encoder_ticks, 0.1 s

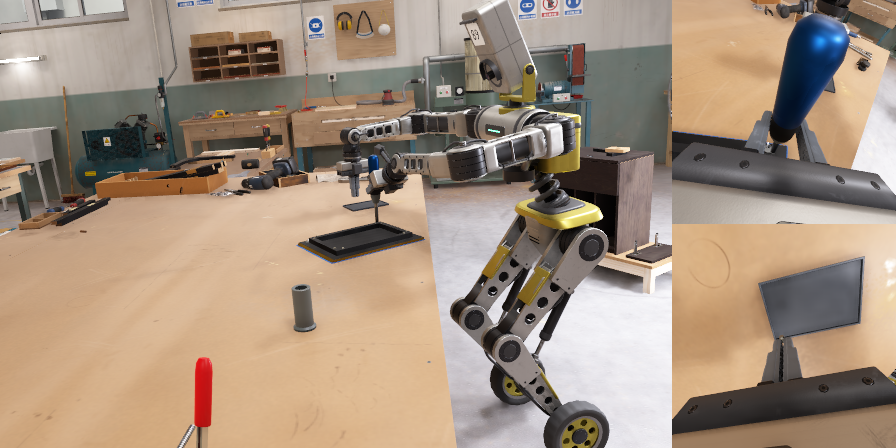R joints 85 71 -88 88 -91 87 97, 445 -431 63, 0 0 -100, -98 -18 0, 2. L joints 85 18 -95 98 -105 23 10, 444 -160 129, 20 -85 -49, -97 -23 0, 34. Torso joints 299. Base. Camera 937 1622 521, -19 -95 -26, -97 22 -8
3020,2858,1045,3055,1009,3043,3148,2,3011,2254,963,3167,851,2312,2162,34,299,0,0,2048

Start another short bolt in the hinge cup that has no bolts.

3020,2858,1045,3053,1009,3043,3148,4,3006,2250,960,3163,848,2313,2164,24,299,0,0,2048
